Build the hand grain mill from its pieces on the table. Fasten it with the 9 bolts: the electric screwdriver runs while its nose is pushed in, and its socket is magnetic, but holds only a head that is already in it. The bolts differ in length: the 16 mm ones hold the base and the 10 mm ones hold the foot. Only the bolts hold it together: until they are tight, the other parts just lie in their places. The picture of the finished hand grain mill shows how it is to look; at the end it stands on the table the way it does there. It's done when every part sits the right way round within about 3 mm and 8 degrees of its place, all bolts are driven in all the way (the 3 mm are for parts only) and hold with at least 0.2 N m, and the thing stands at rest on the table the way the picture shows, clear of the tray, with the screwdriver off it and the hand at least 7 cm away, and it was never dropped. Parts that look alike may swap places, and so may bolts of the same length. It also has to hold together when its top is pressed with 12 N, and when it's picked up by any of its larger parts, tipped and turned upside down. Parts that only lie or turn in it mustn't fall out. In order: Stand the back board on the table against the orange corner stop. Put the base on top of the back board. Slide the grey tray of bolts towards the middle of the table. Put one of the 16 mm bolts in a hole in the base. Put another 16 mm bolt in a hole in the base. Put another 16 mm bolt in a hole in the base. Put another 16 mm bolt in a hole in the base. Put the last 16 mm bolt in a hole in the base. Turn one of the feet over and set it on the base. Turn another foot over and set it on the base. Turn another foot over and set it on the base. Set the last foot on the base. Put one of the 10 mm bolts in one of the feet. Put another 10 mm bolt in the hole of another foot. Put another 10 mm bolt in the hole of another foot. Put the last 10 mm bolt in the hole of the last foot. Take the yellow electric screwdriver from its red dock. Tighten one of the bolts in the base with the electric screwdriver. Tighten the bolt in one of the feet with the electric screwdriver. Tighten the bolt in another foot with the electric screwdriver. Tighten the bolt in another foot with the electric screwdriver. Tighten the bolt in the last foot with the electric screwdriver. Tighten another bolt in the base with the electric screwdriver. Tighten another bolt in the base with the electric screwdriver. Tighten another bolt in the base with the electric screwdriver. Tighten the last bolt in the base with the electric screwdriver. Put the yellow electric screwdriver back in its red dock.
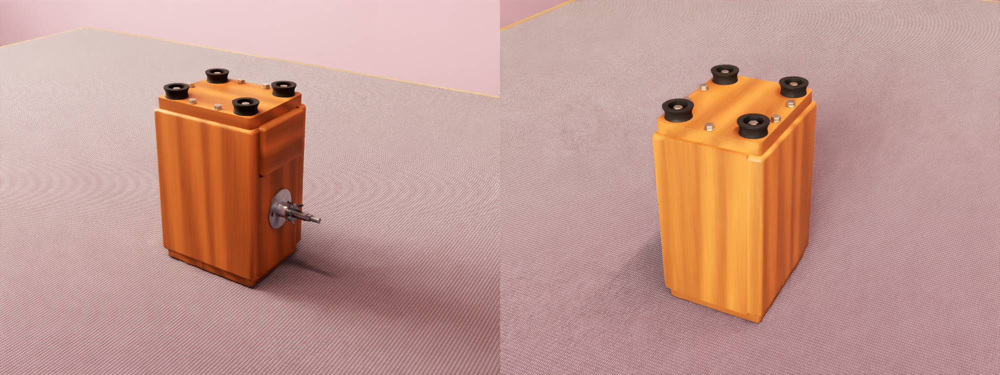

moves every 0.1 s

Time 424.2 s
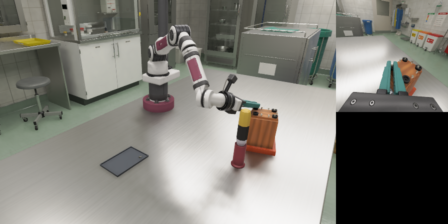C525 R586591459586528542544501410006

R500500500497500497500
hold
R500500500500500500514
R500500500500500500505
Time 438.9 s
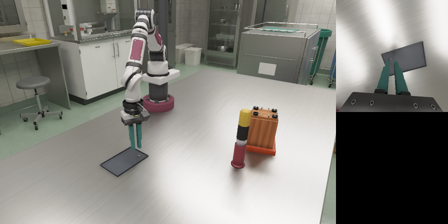C525 R470622431500600500413500450012

R501500499501473500500
R501500500501468500500
R500501500500466500500
R500501500500466501500
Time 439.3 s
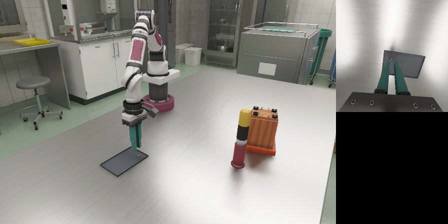C525 R471622431499600500446500416012

R500501500500466501500
R500500500500466500500
R500501500500466500500
R500501500500465500500
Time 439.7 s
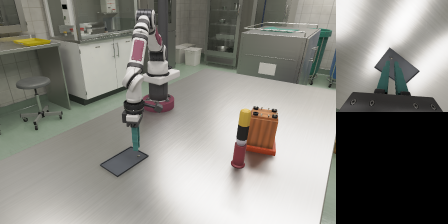C525 R471623431498600500495500400012

R500501500501465501500
R500500500500466501500
R500500500500466500500
R500500500500466500500
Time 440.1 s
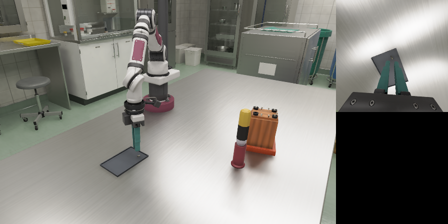C525 R472623432498600499545500411012

R500501499500466500500
R500501499500465500500
R499500500500465501500
R500500500499466501500
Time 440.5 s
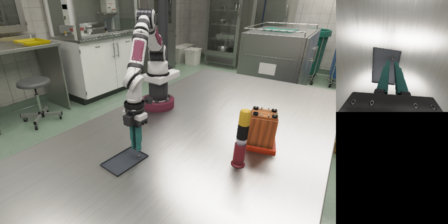C525 R472623432498600498584500445012

R500500500499466500500
R500500500500466500500
R501500500500466500500
R501501500500465500500
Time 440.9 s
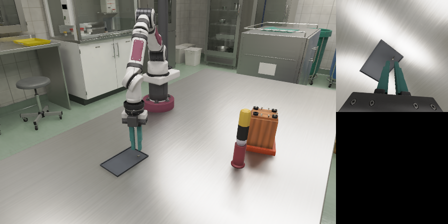C525 R472623432500600496600500494012

R500501500499465500500
R499501500499466500500
R499500500500466500500
R500500500500465500500
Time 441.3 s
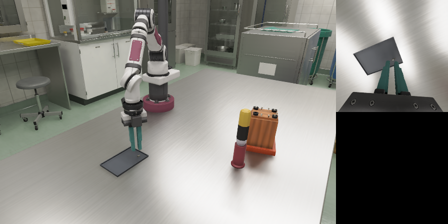C525 R471623433502600496589500545012

R500501499499466500500
R500501499499466500500
R500501500500465499500
R500501500500465499500
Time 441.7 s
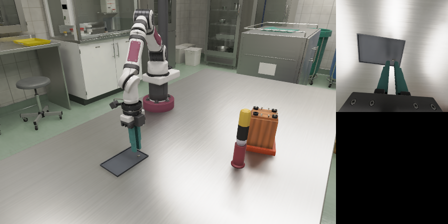C525 R471624433505600497555500583012

R500500499500466500500
R500500499500466500500
R500501500500466499500
R500501500499466499500
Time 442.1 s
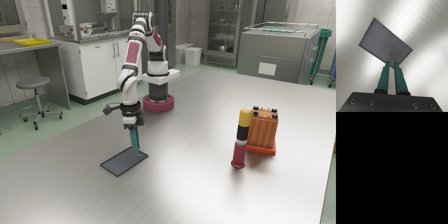C525 R471624432506600500507500600012

R500501500499465500500
R500500500500465500500
R500500500500466499500
R500500499500466499500
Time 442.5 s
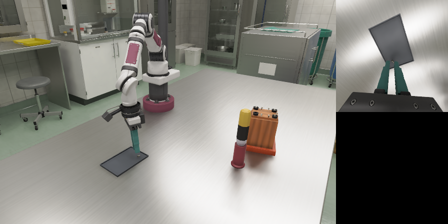C525 R470624432506600503456500590012

R500501500500468500500
R500501500500472500500
R500501500500477500500
R500504500500484500500
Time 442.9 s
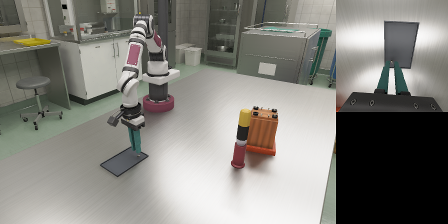C525 R470625432504600505425500566012

R500507499500491500500
R500508499
R500508500
R500507500
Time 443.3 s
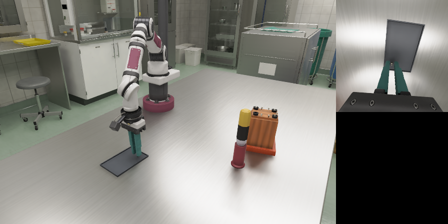C525 R470628432504600506421500562012

R500505500
hold
R500501500
hold
R500500500
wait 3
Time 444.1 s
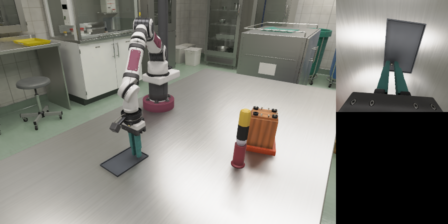C525 R470629431504600505422500562012

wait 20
R500498500
R501496500
R501494500500501500500
R501493500500502500500
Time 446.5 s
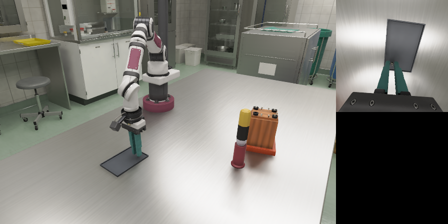C525 R470628431504600505422500562012

R500494501500503500500
R500498501500504500500
R500503500
R500507500
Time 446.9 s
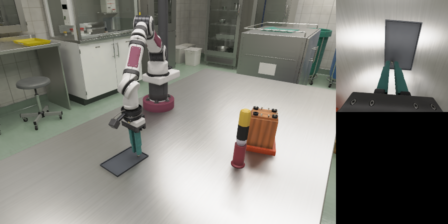C525 R470627432504600505425500566012

R499508500
R499506500
hold
hold
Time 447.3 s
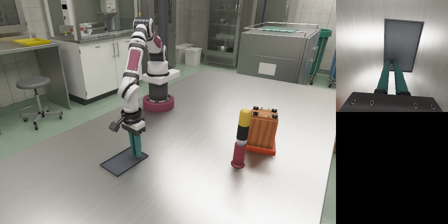C525 R470629432504600505425500566012

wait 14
R500501500
R500502500
R499503500
R499503499
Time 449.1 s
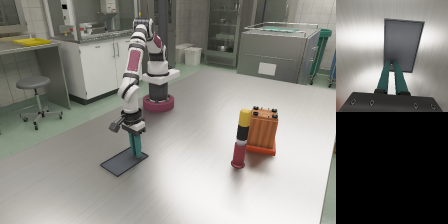C525 R470630432504600505425500566012

R500503499
R500503500
R500503501
R500503500
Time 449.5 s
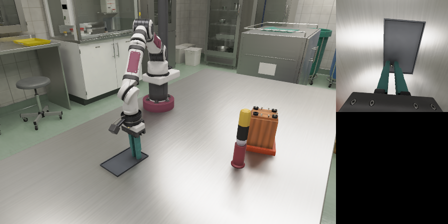C525 R470631432504600505425500566012

hold
R500500500500500500488
hold
hold
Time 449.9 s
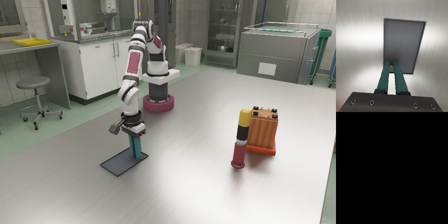C525 R470632432504600505425500566011

hold
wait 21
R500499500
R500496500
R501493500
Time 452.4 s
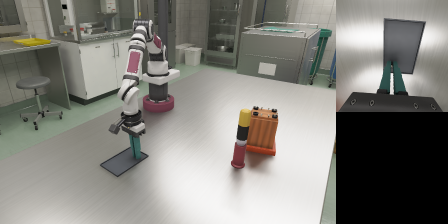C525 R470631432504600505425500566006

R502492501
R505491501499500501500
R512490502497499503500
R522489503494498505500
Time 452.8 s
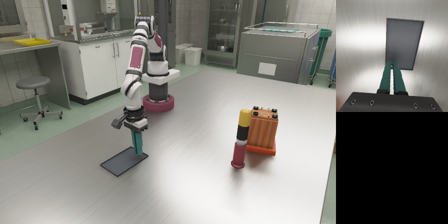C525 R473627432502600502424500565006

R531486504491496507500
R538483505489496508500
R542480507488496509500
R545478508487495509500
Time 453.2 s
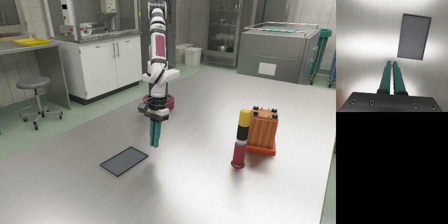C525 R488620434490598486421501561006

R548477507487495509500
R549478507487495509500
R548479507486495509500
R547480506485496508500
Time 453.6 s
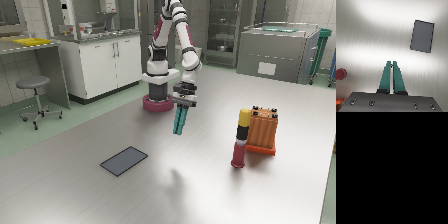C525 R509610437478591464416501554006

R546481506485496508500
R547481507485495508500
R548480508485495508500
R548480507485496508500
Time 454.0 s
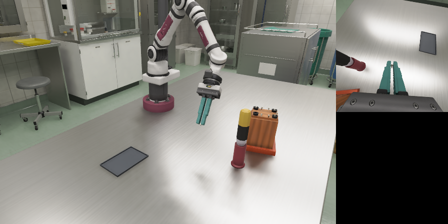C525 R530601440470577443412501548006

R549480506484496507500
R550480506483495507500
R551482506483495507500
R552484506483495507500
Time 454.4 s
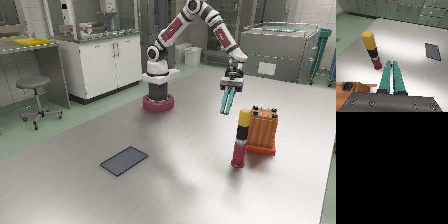C525 R552592443467557425409503541006

R551486506483495507500
R548488505484496506500
R542490505486496505500
R533494504488497504500
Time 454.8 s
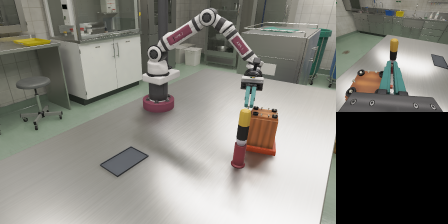C525 R573586446468535412406503535006

R521500502492498502500
R511505501496498502500
R504508500
R500509499500500500500
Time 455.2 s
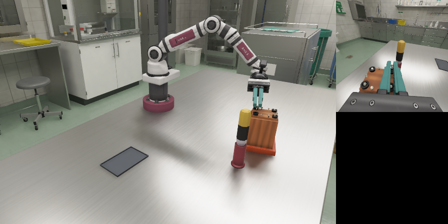C525 R579587446470527409405503532006

R499507499
R499504500
hold
R500501500
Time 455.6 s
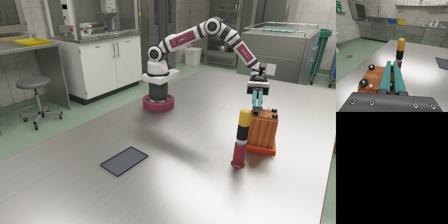C525 R579589446470527409405503533006

hold
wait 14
R500501499500500501500
R499502499
R499503499500500501500
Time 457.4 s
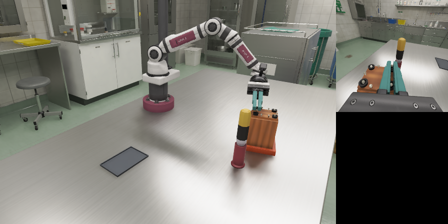C525 R579589446469527409406502533006

R499503499501500501500
R500502499
R500501500
R500501500
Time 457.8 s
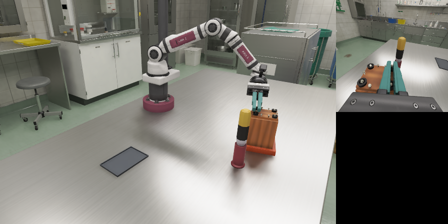C525 R579590446469528409405501533006

hold
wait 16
R500500500501500499500
R500500500502500498500
R500500500502500498500
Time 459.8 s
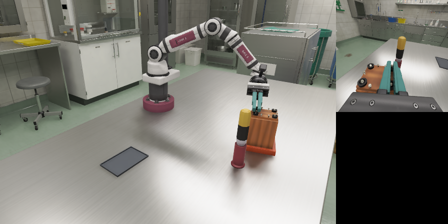C525 R579591446469529409406502533006

R500501500
R500502500
hold
R500502500
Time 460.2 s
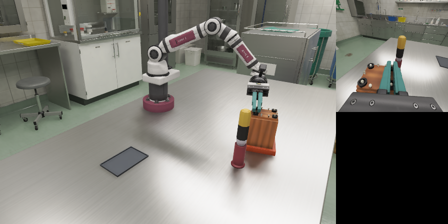C525 R579591446470530410406503533006

hold
hold
hold
hold
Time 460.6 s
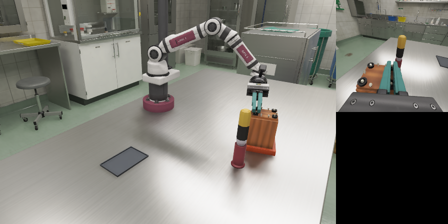C525 R579591446470530410406503533006

hold
hold
hold
hold
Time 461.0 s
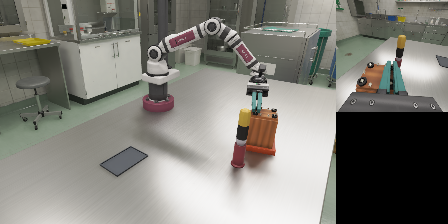C525 R579591446470530410406503533006

hold
hold
hold
hold
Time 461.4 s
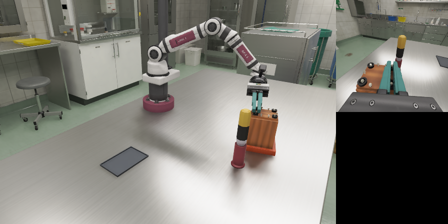C525 R579591446470530410406503533006

hold
hold
hold
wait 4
R499500500499500499500
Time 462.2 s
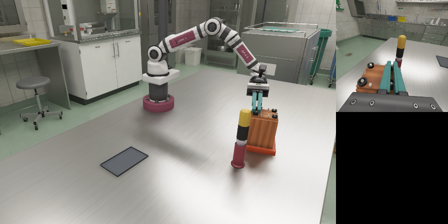C525 R579591446470530410406503533006

R499500500499500498500
hold
R500500500500500500514
R500500500500500500506
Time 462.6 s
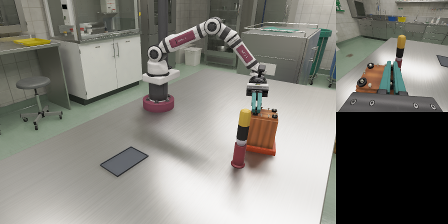C525 R579591446470530409406505533006

hold
hold
hold
hold
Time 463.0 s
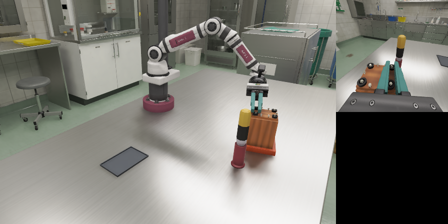C525 R579591446470530409406505533012

hold
hold
hold
hold
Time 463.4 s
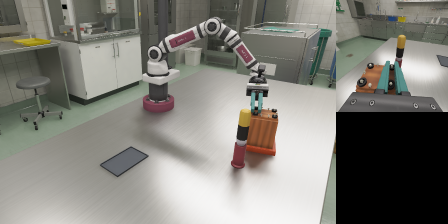C525 R579591446470530409406505533012

hold
hold
hold
hold
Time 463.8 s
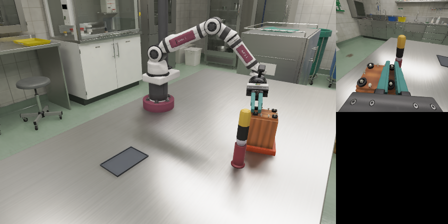C525 R579591446470530409406505533012

hold
hold
hold
hold
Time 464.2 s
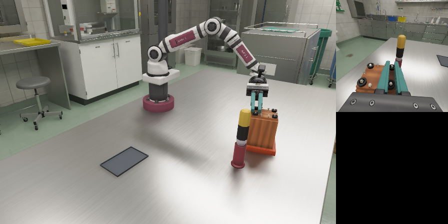C525 R579591446470530409406505533012

hold
hold
hold
hold
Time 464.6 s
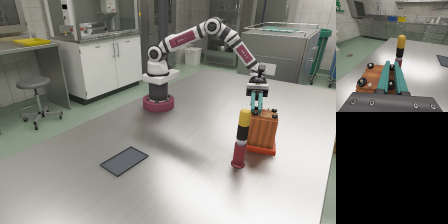C525 R579591446470530409406505533012

hold
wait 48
R501497502
R501493504
R501490504
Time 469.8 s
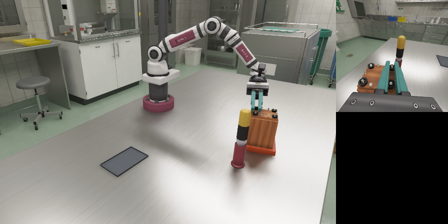C525 R579590447470530409406505533012

R500489504501501500500
R499490504504503498500
R497492502508506497500
R492494499513511495500
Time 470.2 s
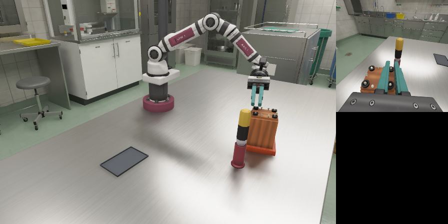C525 R578586448467536413407505537012

R489493497517515492540
R488491497520517489540
R489490497522518487540
R489490496522519484536
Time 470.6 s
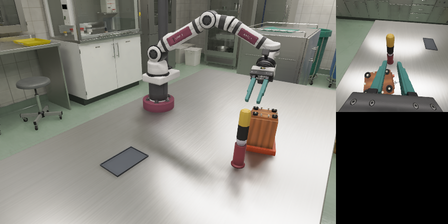C525 R573582447456565437420504560036

R488490495521520482500
R488490494519520481500
R488491495517519480500
R488492494515520479500
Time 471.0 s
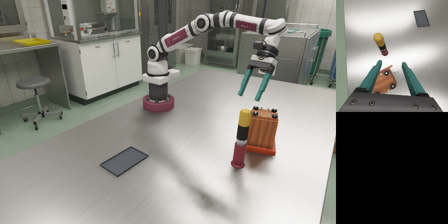C525 R568578445466590472442503582058

R489492492514520478500
R492492488512520476500
R495492484510520475500
R496493480508520475500
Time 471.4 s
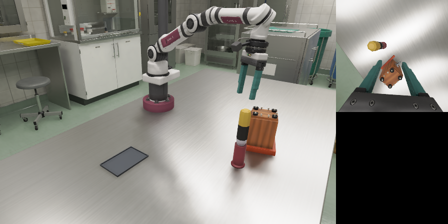C525 R565575441496600496471502596058

R498493477506520475500
R500495474504520474500
R502496471502519474500
R502498472500517477500
